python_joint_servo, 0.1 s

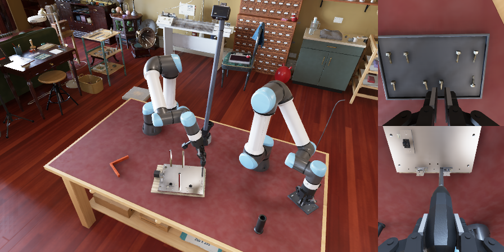R joints 42 13 100 121 71 -67, 358 128 212, -11 32 -94, -94 -34 0, 32. L joints -74 1 141 141 90 -109, 286 720 39, 0 0 -100, 58 82 0, 10. Camera 1371 488 1252, -72 -33 -61, -42 91 2
right.servo_j([0.727, 0.229, 1.743, 2.105, 1.246, -1.168])
right.gripper.move(0.032)
left.servo_j([-1.283, 0.015, 2.454, 2.455, 1.570, -1.899])
left.gripper.move(0.010)

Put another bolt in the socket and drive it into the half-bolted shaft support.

right.servo_j([0.728, 0.232, 1.751, 2.120, 1.248, -1.167])
right.gripper.move(0.022)
left.servo_j([-1.283, 0.028, 2.459, 2.473, 1.570, -1.894])
